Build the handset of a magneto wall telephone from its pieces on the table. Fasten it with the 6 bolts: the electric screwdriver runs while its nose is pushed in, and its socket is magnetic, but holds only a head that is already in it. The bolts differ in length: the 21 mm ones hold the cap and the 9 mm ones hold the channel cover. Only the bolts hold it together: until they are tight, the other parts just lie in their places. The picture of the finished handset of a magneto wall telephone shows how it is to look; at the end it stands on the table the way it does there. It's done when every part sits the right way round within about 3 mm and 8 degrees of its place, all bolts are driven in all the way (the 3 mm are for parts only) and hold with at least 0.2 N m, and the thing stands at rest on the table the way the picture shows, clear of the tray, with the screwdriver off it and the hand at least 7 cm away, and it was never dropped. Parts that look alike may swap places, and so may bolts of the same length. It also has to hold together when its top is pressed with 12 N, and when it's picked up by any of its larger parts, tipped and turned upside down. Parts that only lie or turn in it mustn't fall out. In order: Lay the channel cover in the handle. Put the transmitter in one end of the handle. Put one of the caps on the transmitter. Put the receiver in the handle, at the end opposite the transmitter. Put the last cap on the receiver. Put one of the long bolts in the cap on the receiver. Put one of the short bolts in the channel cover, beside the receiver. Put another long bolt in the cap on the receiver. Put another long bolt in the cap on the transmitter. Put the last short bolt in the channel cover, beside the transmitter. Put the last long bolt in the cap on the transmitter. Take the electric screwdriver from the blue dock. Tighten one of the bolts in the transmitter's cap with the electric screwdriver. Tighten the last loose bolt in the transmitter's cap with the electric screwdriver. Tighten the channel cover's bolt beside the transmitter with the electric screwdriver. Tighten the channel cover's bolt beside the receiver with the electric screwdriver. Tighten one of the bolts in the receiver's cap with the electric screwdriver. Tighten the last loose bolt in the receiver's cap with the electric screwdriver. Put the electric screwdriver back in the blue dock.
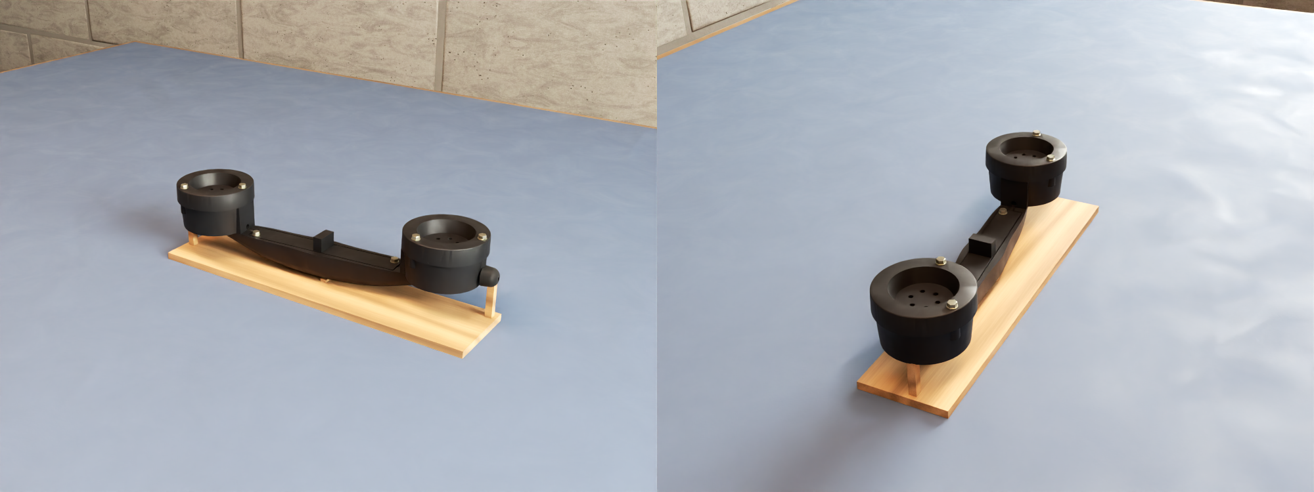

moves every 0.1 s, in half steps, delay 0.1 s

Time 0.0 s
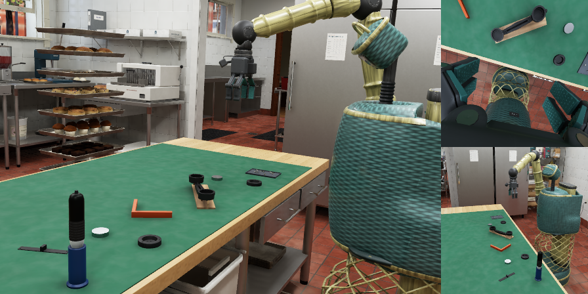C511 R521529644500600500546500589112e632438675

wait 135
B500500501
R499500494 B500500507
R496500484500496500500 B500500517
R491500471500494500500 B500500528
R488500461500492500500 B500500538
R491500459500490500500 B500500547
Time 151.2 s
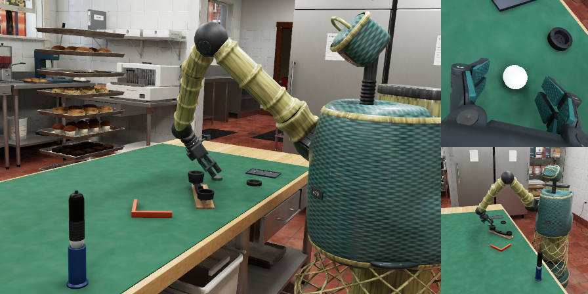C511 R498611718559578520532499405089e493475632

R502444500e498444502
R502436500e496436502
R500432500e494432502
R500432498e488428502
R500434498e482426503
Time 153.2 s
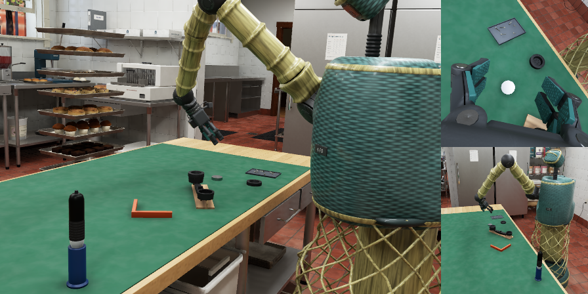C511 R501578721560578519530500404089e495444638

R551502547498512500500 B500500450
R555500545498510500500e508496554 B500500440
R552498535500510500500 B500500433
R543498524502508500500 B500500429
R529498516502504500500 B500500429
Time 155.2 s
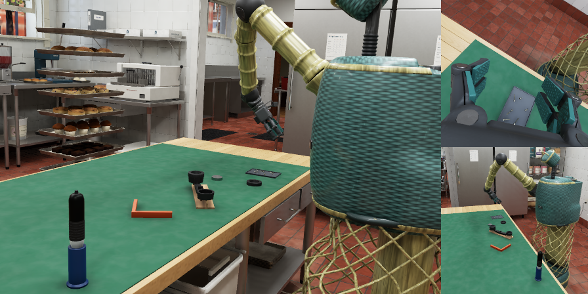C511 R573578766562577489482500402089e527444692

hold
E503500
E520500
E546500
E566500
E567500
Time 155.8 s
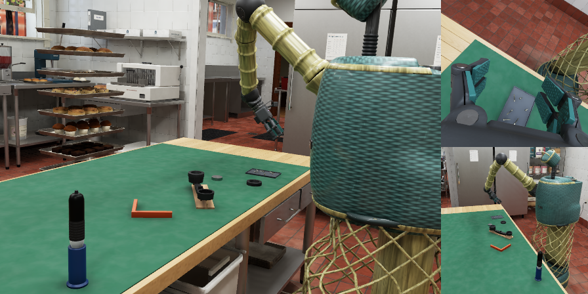C511 R573578766562577489482500402089e527444692

E546500
hold
hold
hold
hold
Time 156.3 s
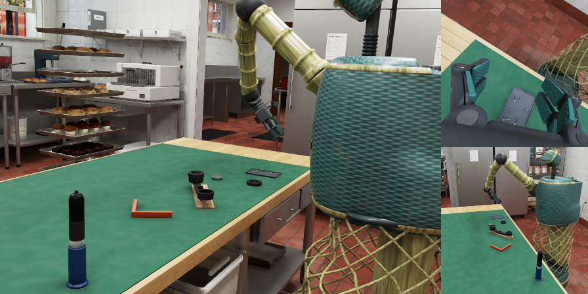C511 R573578766562577489482500402089e527444692

hold
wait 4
R495500495501500506500
R485500489503500512500
R475500481504500520500
R466504475505498530495
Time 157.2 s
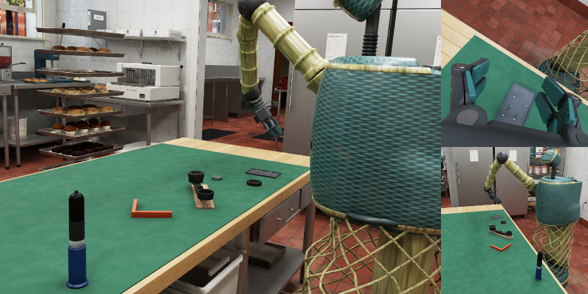C511 R569579764556583490482500402089e531439691

R466506475505494532500
R470506478505486530500
R471504482502478526500
R474502485501472522500
R478502486499468521500e567462515
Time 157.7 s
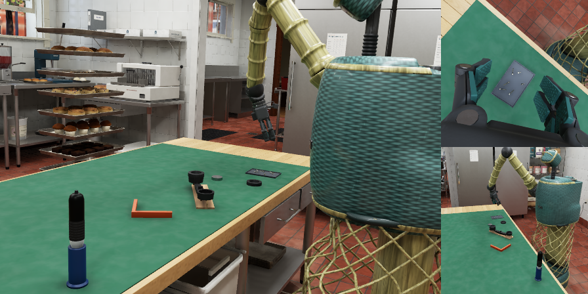C511 R561580758533594500498500400084e547426691

R478504484498466519496
R478504485498468519500
R478502484496468519500
R478504486496466517500
R479506488495466513500e562484537
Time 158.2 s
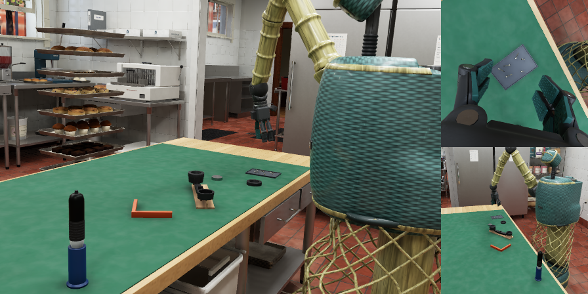C511 R555581755515599505530500405080e565418697

R478506486495466513500
R478504484495466513496
R480504482494464512500
R477506481492464510500
R476508483494466508500
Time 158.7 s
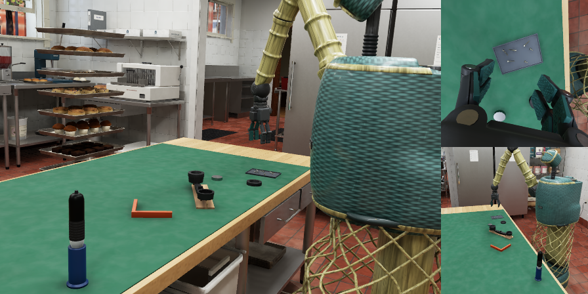C511 R549583750503600502560500420076e579417708

R478506486495464505500
R478506484497464503500
R478508483498464502496
R478508483498462502500
R482508484500462500493e506508519
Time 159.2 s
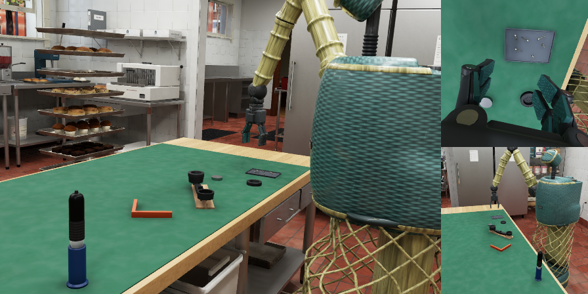C511 R542585746500600500584500446072e583419714

R482508486500464500500
R480508484500464500500
R480508482500462500500
R480510482500462500500
R480512484500464500500
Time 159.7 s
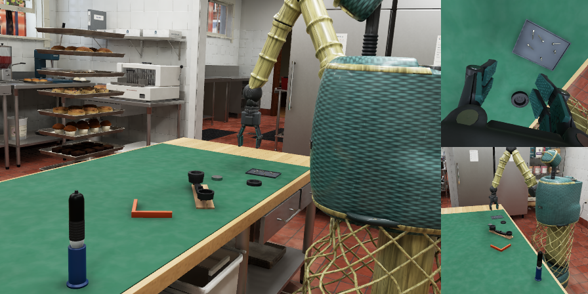C511 R537588742500600500598500480069e582421717

R480512484500464500500
R478510483498462500500
R476510485500462500500
R476510485500462502500
R478510484500464500500e499514521
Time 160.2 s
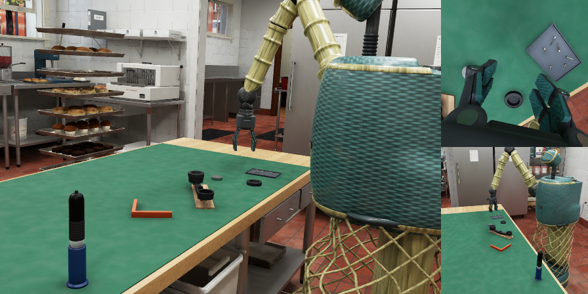C511 R531591738500600500599500516069e579424720

R478510485500464500500
R478512486500462502500
R478514484498462500500
R480512484500464500500
R480512486500464500500
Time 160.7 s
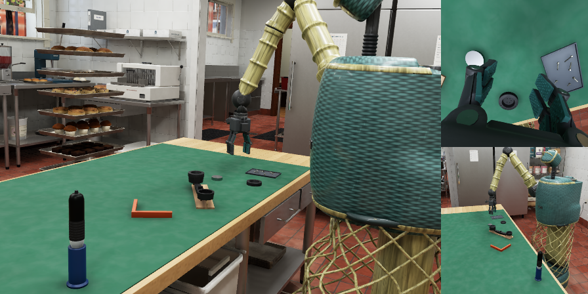C511 R525595734500600500587500549069e576428725

R480512484500462500500
R480512486500462500500
R482514486500464502500
R480514486498464502500
R480512486500462500500e498520525
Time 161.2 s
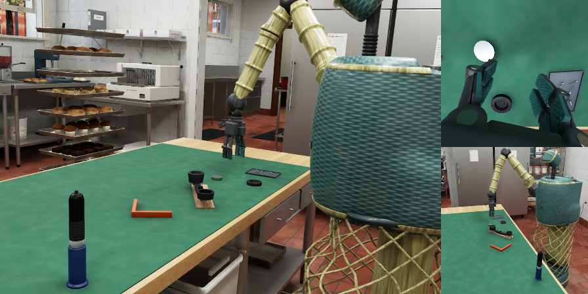C511 R519598730500600500564500577069e573433729

R480512486500462500500
R480514486500464500500
R480514486500464500500
R480514484500462500500
R482514486500462500500
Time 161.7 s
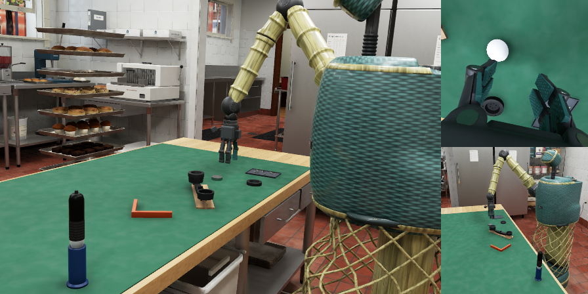C511 R514602726501600500532500595069e570439734

R482514486500464502500
R482514486498464502500e495524522
R482516486500462500500
R481516488500462500500e490528521
R478516486500464500500
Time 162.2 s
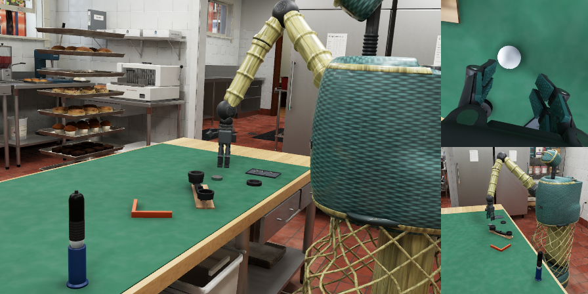C511 R509607723500600500496500600069e567445739

R480514486500464500500
R482514486500462500500
R485518487498466500500e490526519
R486520491500474502500
R490522494500484502500e483520508
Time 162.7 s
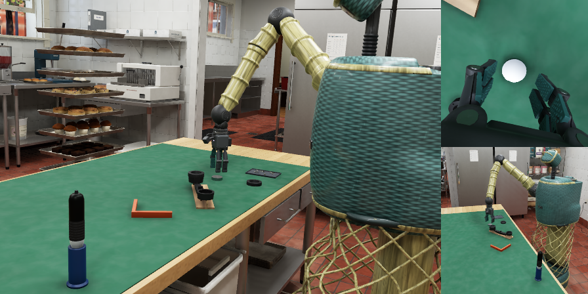C511 R504612720500600500465500594069e562451742

R495522495500492500500
R502524498
R502524500
R500518500
R500510500
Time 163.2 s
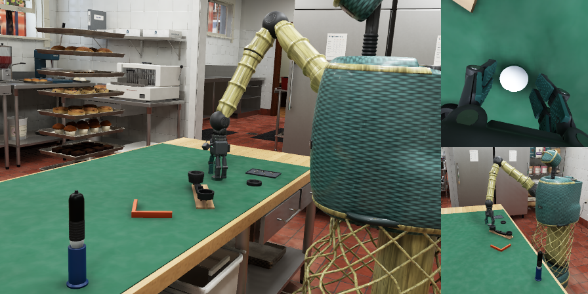C511 R503618719501600500462500592069e557455742

R502504500
hold
R500500498
hold
hold
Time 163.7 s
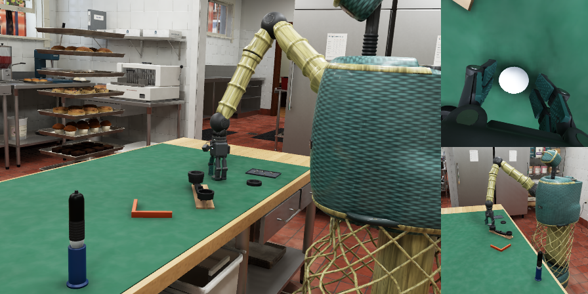C511 R503619719500600500462500592069e557456742

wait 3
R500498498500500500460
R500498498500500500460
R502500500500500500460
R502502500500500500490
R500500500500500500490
